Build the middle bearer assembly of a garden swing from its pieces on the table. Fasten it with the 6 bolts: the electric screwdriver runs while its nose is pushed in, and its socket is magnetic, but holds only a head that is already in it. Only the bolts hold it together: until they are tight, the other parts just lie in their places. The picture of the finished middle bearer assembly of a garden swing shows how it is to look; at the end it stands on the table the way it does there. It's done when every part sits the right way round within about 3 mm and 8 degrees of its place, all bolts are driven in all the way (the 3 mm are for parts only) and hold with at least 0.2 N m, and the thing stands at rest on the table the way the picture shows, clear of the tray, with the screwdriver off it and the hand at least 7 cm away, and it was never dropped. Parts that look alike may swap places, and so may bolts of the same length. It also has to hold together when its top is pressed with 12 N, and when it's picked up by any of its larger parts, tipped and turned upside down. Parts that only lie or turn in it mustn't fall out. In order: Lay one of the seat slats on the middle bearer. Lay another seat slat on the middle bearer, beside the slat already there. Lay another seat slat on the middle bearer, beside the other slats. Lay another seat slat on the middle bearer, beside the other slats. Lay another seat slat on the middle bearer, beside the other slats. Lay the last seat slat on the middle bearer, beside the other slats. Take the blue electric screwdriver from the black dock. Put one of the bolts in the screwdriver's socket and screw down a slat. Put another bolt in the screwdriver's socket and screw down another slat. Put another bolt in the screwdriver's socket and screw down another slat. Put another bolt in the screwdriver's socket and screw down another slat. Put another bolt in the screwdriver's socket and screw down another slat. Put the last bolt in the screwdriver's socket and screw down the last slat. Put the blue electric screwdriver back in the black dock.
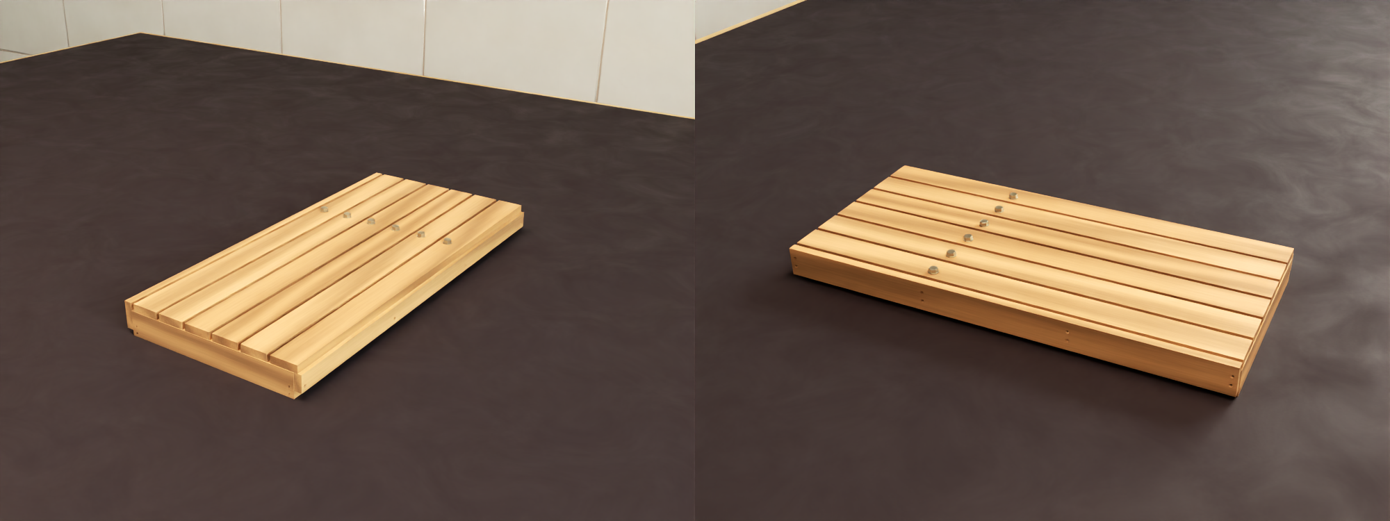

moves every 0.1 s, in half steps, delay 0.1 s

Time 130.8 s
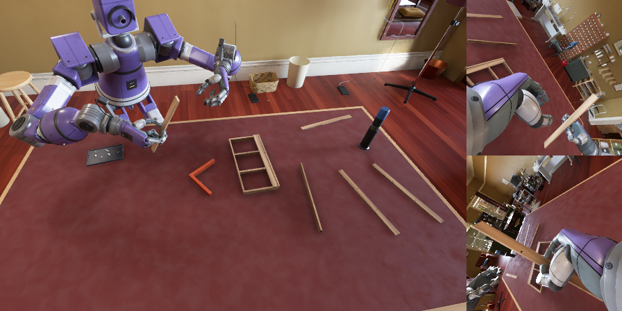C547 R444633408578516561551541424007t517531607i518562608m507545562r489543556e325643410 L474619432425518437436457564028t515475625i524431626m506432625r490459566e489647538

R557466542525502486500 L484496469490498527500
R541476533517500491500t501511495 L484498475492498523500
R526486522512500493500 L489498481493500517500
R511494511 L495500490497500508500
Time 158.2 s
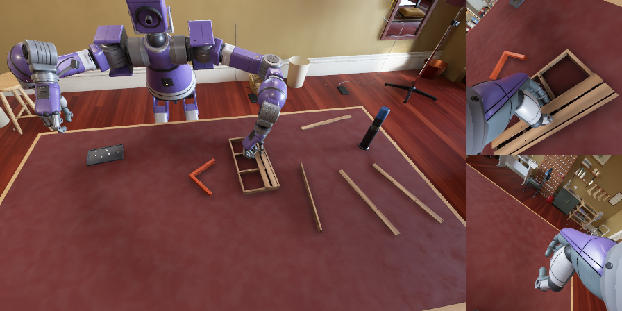C547 R366628399500600500515500401016t517525606i517568608m507543574r490540566e308616461 L527690432536593502591464520025t514473625i524433626m507432626r490457556e541628504

Lr500501505
Lr500501505
Lr500502504
hold
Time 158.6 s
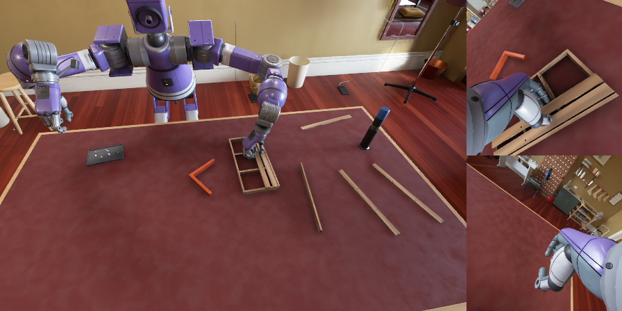C547 R366628399500600500515500401016t517525606i517568608m507543574r490540566e308616461 L527690432536593502591464520026t514473625i524432626m506433626r490459563e541628504

hold
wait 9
L502500496
L503500486
L504498476
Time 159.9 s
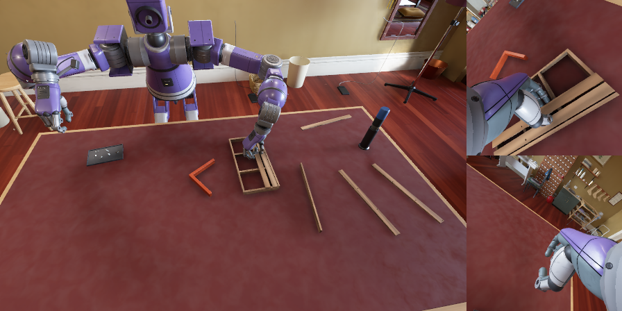C547 R366628399500600500515500401016t517525606i517568608m507543574r490540566e308616461 L527690431536593503591464519026t514473625i524432626m506433626r490460566e541628504

L506496467
L505496466
L506496467
L508494467
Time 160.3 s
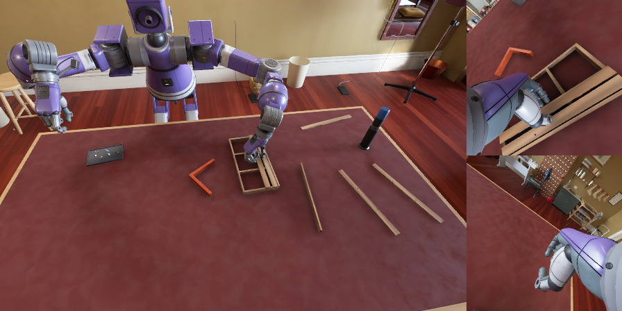C547 R366628399500600500515500401016t517525606i517568608m507543574r490540566e308616461 L528690425536593503591465519026t514473625i524432626m506433626r490460566e539629498

L508494469
L504498478
L505500490
hold
